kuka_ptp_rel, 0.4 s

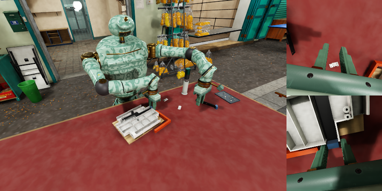R joints 94 0 -93 91 112 -107 21, 442 72 24, 0 -2 -100, -97 -24 0, 29. L joints 106 43 -92 75 125 -107 -101, 622 309 103, 1 0 -100, 23 -97 0, 25. Torso joints 199. Base. Camera 1075 -250 598, -77 32 -55, 41 91 -5

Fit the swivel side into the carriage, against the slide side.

R: PTP_REL {A1 1.32, A2 -0.02, A3 0.39, A4 0.32, A5 1.60, A6 -0.58, A7 0.48}
